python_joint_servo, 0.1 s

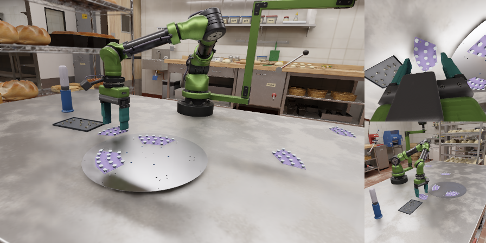R joints -31 64 -75 107 45 82 99, 386 -145 28, 1 0 -100, 22 98 0, 78. Camera 933 319 263, -88 -36 -30, -39 92 5
arm.servo_j([-0.535, 1.117, -1.311, 1.875, 0.784, 1.434, 1.736])
arm.gripper.move(0.078)

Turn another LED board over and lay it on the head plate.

arm.servo_j([-0.528, 1.142, -1.295, 1.867, 0.803, 1.427, 1.748])
